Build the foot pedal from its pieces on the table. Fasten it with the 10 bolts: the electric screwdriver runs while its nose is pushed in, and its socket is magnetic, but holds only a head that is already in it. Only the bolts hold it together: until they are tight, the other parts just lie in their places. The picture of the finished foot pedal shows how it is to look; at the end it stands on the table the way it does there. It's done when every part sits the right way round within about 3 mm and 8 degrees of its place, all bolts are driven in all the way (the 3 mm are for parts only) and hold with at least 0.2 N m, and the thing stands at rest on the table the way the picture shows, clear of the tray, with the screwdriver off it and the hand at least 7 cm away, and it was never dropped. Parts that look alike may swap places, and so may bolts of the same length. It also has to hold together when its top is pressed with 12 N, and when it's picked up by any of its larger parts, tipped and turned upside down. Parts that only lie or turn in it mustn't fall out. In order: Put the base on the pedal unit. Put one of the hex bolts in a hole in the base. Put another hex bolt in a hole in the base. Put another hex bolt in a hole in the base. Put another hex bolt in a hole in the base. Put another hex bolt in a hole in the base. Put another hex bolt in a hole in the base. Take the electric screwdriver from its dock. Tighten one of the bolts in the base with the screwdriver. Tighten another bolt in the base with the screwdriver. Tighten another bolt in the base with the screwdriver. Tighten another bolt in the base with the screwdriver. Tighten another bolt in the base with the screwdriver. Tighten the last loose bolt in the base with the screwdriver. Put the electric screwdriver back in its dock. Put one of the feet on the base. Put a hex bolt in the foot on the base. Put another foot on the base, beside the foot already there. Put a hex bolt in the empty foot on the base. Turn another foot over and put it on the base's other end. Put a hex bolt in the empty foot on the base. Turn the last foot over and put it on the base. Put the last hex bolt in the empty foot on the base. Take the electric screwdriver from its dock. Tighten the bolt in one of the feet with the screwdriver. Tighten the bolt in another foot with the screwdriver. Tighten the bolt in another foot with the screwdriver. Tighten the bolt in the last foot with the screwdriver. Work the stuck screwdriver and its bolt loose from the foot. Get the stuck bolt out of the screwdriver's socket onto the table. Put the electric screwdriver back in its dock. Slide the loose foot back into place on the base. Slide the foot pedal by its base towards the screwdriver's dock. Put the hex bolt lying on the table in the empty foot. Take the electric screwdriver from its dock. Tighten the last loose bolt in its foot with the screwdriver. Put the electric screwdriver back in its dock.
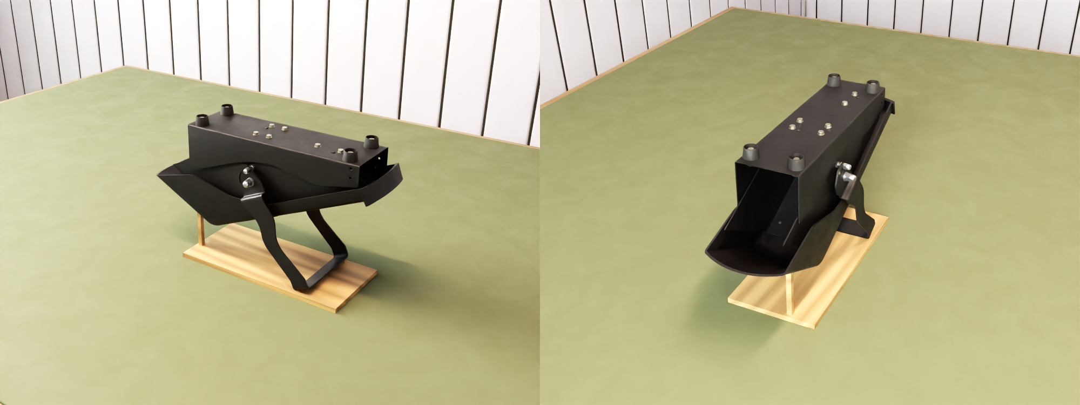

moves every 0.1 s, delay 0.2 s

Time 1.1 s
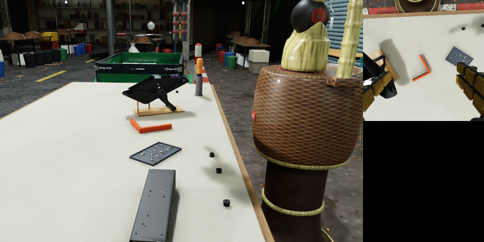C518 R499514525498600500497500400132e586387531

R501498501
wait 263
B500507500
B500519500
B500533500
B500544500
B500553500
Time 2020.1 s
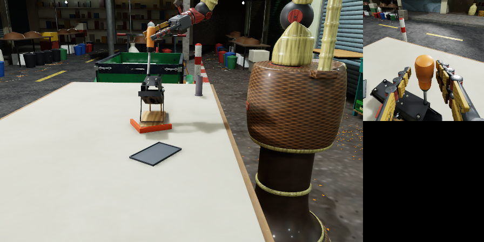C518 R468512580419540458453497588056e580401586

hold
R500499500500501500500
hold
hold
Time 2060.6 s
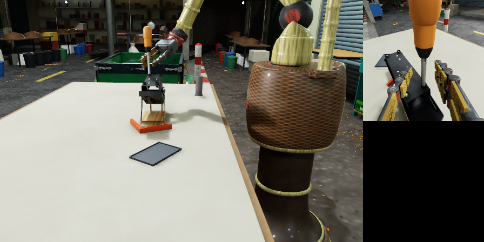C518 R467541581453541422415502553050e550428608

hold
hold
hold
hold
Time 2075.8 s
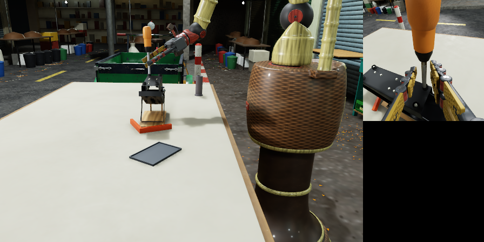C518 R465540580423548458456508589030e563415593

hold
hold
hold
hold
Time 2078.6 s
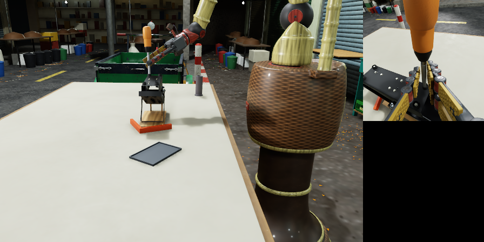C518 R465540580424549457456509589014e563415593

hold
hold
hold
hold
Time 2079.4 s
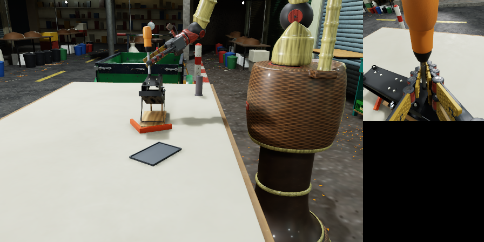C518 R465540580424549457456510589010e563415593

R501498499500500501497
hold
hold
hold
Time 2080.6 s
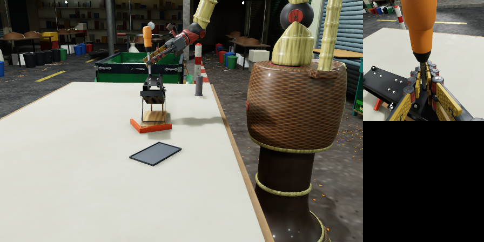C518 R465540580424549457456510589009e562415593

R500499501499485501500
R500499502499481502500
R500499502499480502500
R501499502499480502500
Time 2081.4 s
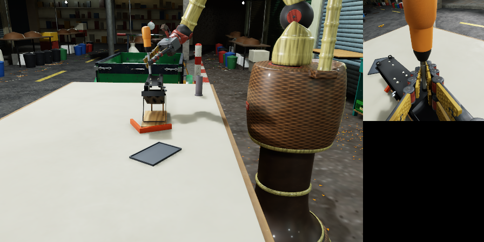C518 R466540580446546429424509564009e554422604

hold
hold
hold
hold
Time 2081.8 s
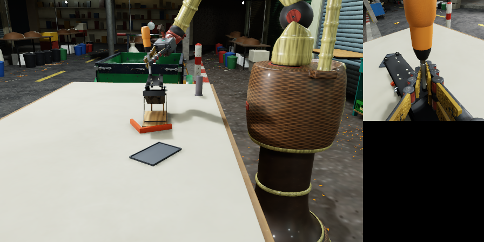C518 R466540580457544422415509552009e549427607

R500499501500499501500
R500499501500493502500
R499498501500487502500
R499498501500482502500
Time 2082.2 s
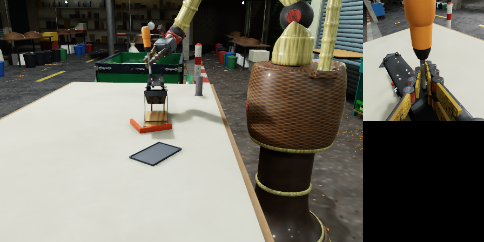C518 R466540581458544421414509551009e549427608

R498498501500480503500
R498499501500480503500
R498499501500481503500
R498499501500481504500
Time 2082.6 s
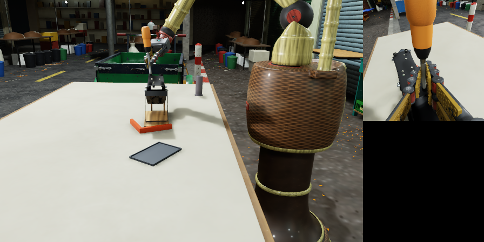C518 R467540581478542412404508527009e542433610

R498499501499481504500
R498499501500487503500
R498499501500495503500
hold
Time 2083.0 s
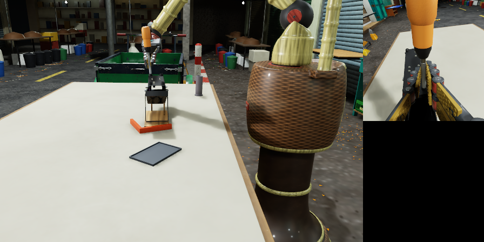C518 R467540582502540409400507501010e534443612

hold
hold
R498498500501500503500
R498498500500494504500
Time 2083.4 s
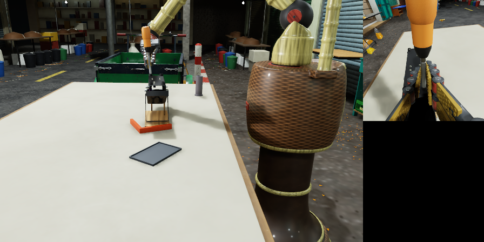C518 R467540582504540408400507499010e532445612

R498498500500487504500
R498498500499482505500
R498498499499480505500
R498498499499480505500
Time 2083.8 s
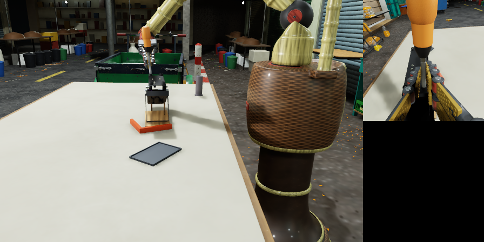C518 R467540582514540409401506487010e530448611

R498498498499481505500
R499498498498481506507
R499498498498481506500
R498497499498484505500e480523492
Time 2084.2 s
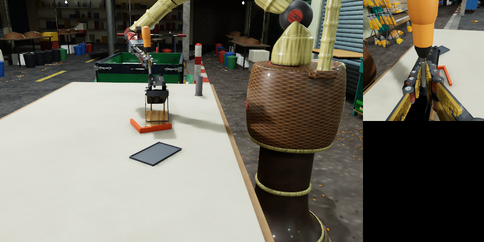C518 R466541583538540416408503460010e522459608

R498497499498489504500e481511495
R501498499498493503500
R504498499
hold
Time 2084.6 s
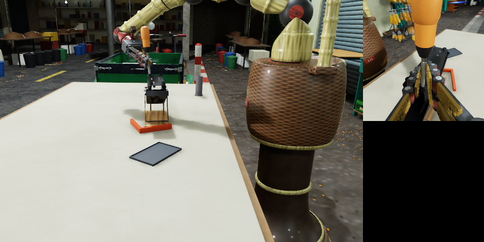C518 R465540583552540424418500443011e515465605

R504498499499499502500e496506500
hold
R501499499
hold
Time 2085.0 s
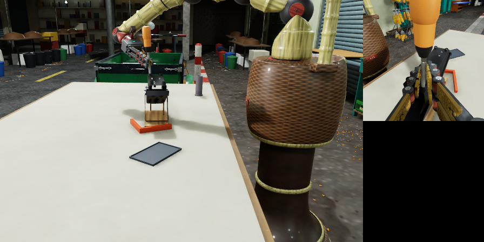C518 R466540583554540426419500441011e514464604

hold
hold
R501499499499500502535
hold
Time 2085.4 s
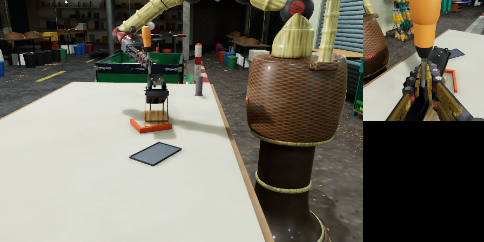C518 R466540583554540426419500441011e514464604

hold
hold
hold
R503498500
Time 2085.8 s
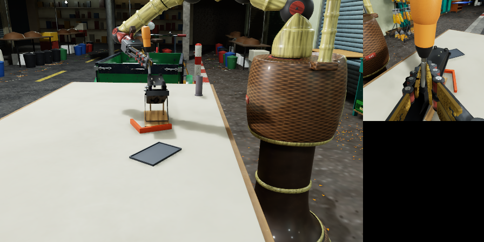C518 R466541583554540426419500441013e514464604

hold
hold
hold
hold
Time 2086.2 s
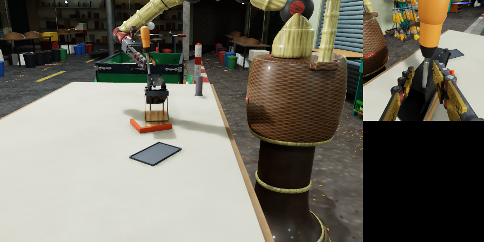C518 R466541583553540425419498441046e514463605

hold
hold
hold
hold
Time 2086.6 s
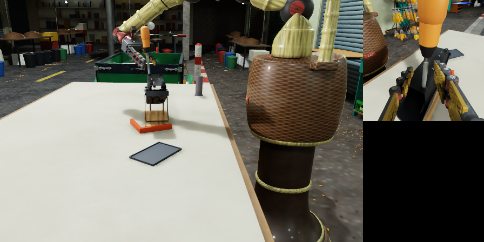C518 R466541583553540425419498441046e514463605

hold
hold
hold
hold
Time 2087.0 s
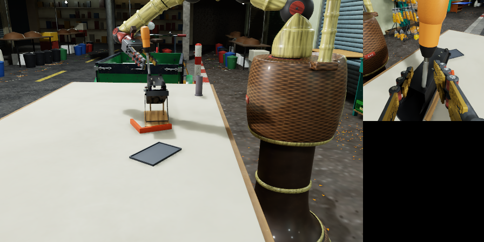C518 R466541583553540425419498441046e514463605

hold
hold
hold
hold
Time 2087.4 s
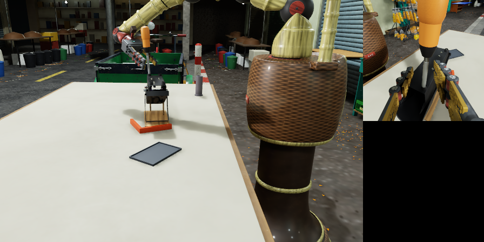C518 R466541583553540425419498441046e514463605

hold
hold
hold
hold
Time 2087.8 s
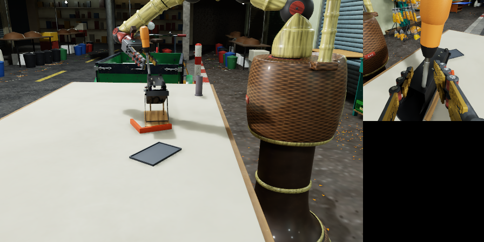C518 R466541583553540425419498441046e514463605

hold
hold
hold
hold
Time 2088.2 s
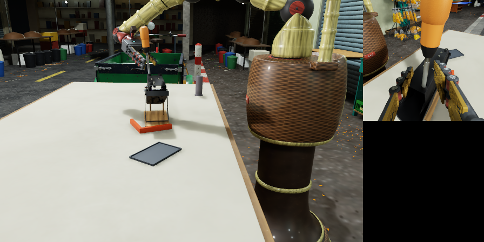C518 R466541583553540425419498441046e514463605

hold
hold
hold
hold
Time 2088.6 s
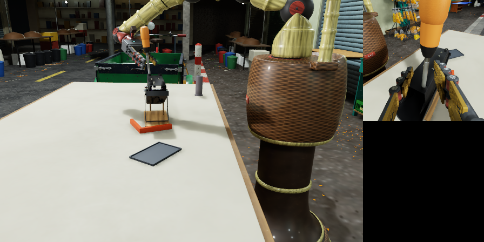C518 R466541583553540425419498441046e514463605

hold
hold
hold
hold
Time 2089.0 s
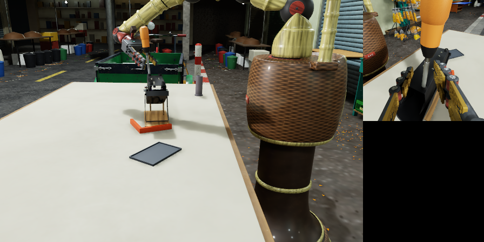C518 R466541583553540425419498441046e514463605

hold
hold
hold
hold
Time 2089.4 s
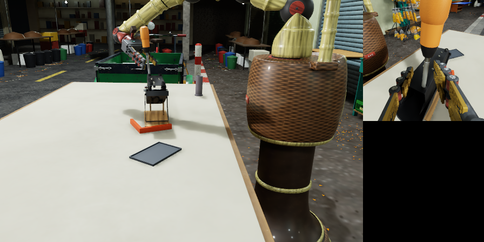C518 R466541583553540425419498441046e514463605

hold
hold
hold
hold
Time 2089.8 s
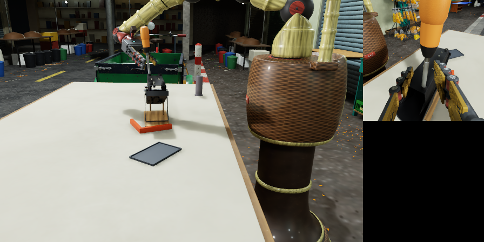C518 R466541583553540425419498441046e514463605

hold
hold
hold
hold
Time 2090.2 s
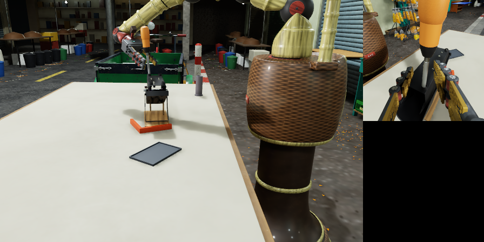C518 R466541583553540425419498441046e514463605

hold
hold
hold
hold
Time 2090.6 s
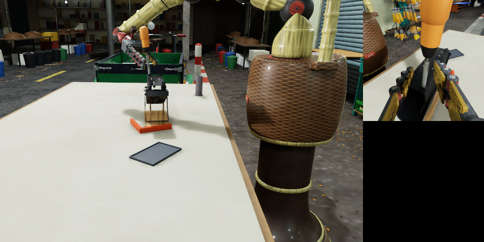C518 R466541583553540425419498441046e514463605

hold
hold
hold
hold
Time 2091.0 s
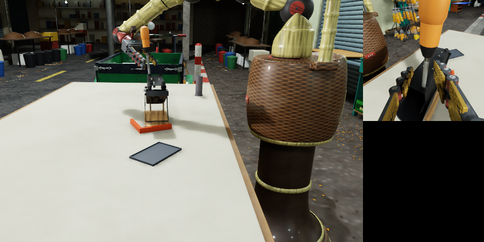C518 R466541583553540425419498441046e514463605

hold
hold
hold
hold
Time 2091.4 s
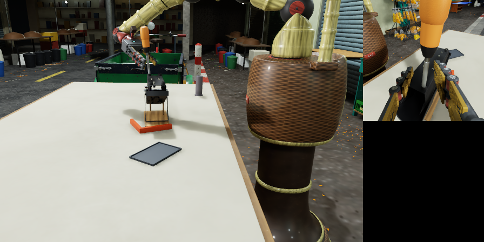C518 R466541583553540425419498441046e514463605

hold
hold
hold
hold
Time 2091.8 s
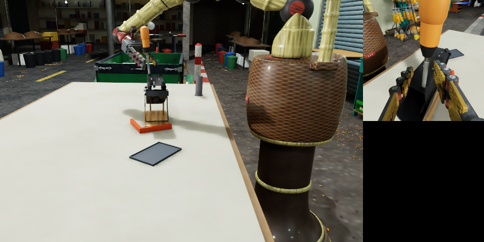C518 R466541583553540425419498441046e514463605

hold
hold
hold
hold
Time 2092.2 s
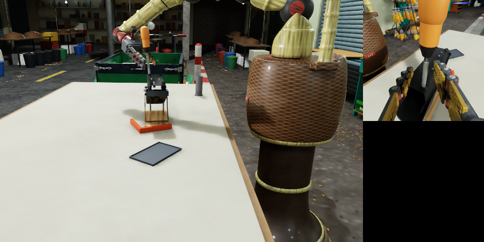C518 R466541583553540425419498441046e514463605

hold
hold
hold
hold
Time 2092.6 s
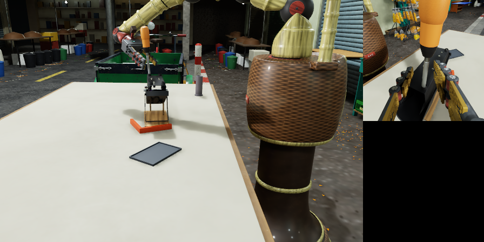C518 R466541583553540425419498441046e514463605

hold
hold
hold
hold
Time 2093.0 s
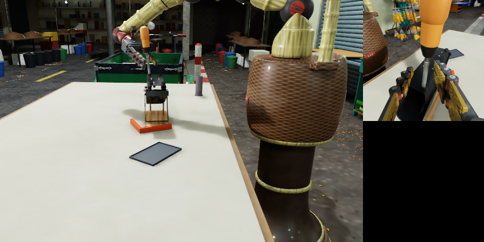C518 R466541583553540425419498441046e514463605

hold
hold
hold
hold
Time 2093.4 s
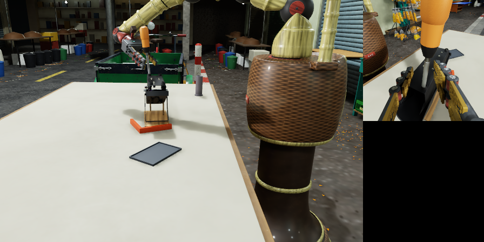C518 R466541583553540425419498441046e514463605

hold
hold
hold
hold
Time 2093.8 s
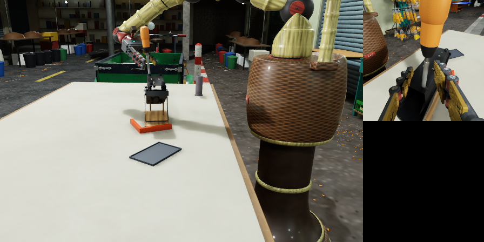C518 R466541583553540425419498441046e514463605

hold
hold
hold
hold
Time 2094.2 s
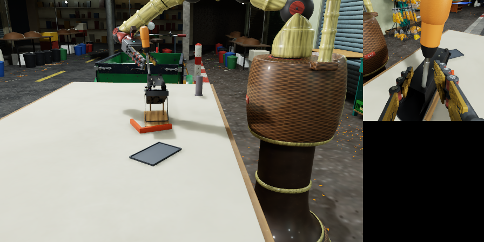C518 R466541583553540425419498441046e514463605

hold
hold
hold
hold
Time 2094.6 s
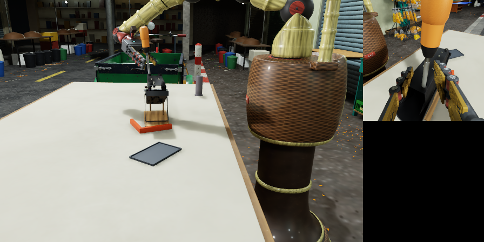C518 R466541583553540425419498441046e514463605

hold
hold
hold
hold
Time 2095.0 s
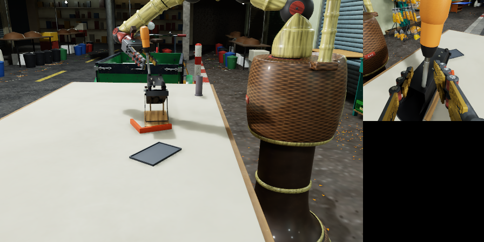C518 R466541583553540425419498441046e514463605

hold
hold
hold
hold
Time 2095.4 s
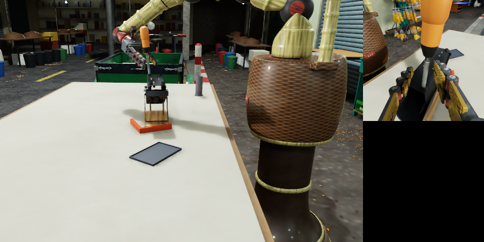C518 R466541583553540425419498441046e514463605

hold
hold
hold
hold
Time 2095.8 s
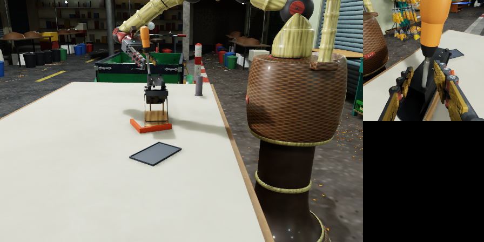C518 R466541583553540425419498441046e514463605

hold
hold
hold
hold
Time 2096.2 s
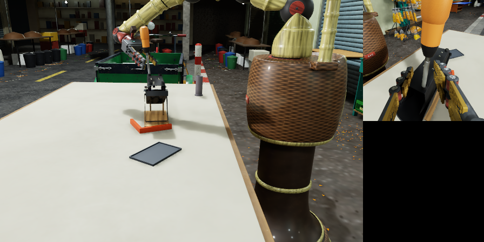C518 R466541583553540425419498441046e514463605

hold
hold
hold
hold
